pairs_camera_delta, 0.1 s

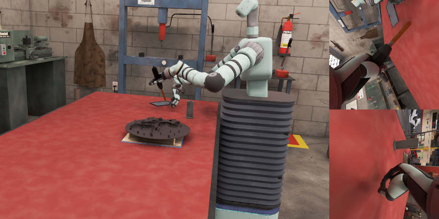R 36 -17 2023, -59 80 12, 30 35 -89, 0, tips 15 35 89, 16 46 91, 6 37 53. L -78 -145 1800, -87 50 0, 15 26 -95, 0, tips 20 -59 97, 17 -61 104, 4 -32 102. Base. Camera 501, 5 -97 -25

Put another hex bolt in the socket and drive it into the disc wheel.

R: position x=+10 y=+6 z=-20 rotation rx=-1.3 ry=-6.4 rz=+2.7 thumb thumb_x=+1 thumb_y=+4 thumb_z=-2 index index_x=+1 index_y=-4 index_z=-3 middle middle_x=+0 middle_y=+0 middle_z=+0 | L: position x=-2 y=+16 z=+37 rotation rx=+4.4 ry=+5.1 rz=-3.0 thumb thumb_x=+1 thumb_y=-11 thumb_z=-8 index index_x=+0 index_y=+14 index_z=-4 middle middle_x=+0 middle_y=+2 middle_z=-1 | base forward=+0 left=+0 turn_left=+0.0
